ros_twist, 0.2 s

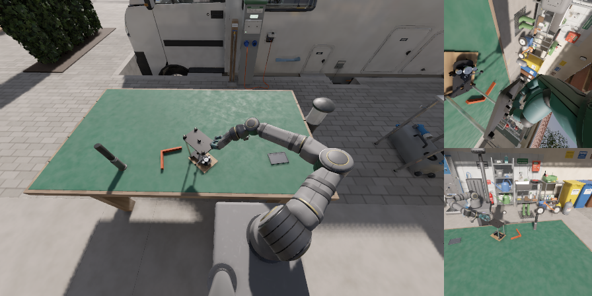R 461 219 216, 50 74 -45, -86 49 -14, 0, tips 15 33 90, 16 44 92, 5 37 59. Base. Head 1 55. Camera 12 160 799, 57 1 -82, 2 -100 0

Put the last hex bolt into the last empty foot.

twist: {linear: {x: 0.001, y: 0.010, z: 0.000}, angular: {x: 0.00, y: 0.00, z: 0.00}}
gripper: {position: 0.000}
thumb: {thumb_x: 0.000, thumb_y: 0.000, thumb_z: 0.000}
index: {index_x: 0.000, index_y: 0.000, index_z: 0.000}
middle: {middle_x: 0.000, middle_y: 0.000, middle_z: 0.000}
cmd_vel: {linear: {x: 0.000, y: 0.000}, angular: {z: 0.00}}
head: {pan: 0.00, tilt: 0.00}
